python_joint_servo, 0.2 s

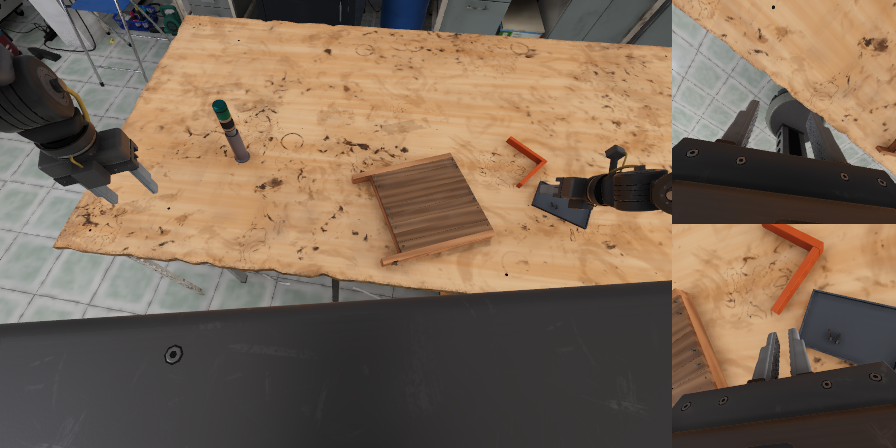R joints 67 78 -112 89 -12 -5 -75, 488 -588 80, 55 7 -83, -9 -99 -14, 13. L joints 105 55 -106 127 -83 5 -4, 419 350 274, 0 0 -100, 26 -96 0, 60. Torso joints 807. Base. Camera 112 -4 721, 44 -3 -90, -6 -100 0
right.servo_j([1.176, 1.365, -1.951, 1.552, -0.214, -0.087, -1.306])
right.gripper.move(0.013)
left.servo_j([1.837, 0.960, -1.843, 2.210, -1.442, 0.089, -0.071])
left.gripper.move(0.060)
torso.move(0.807)
base.move(0.000, 0.000, 0.000)

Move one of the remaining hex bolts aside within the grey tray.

right.servo_j([0.974, 1.349, -1.997, 1.378, 0.230, 0.074, -1.492])
right.gripper.move(0.021)
left.servo_j([1.837, 0.959, -1.843, 2.207, -1.442, 0.089, -0.072])
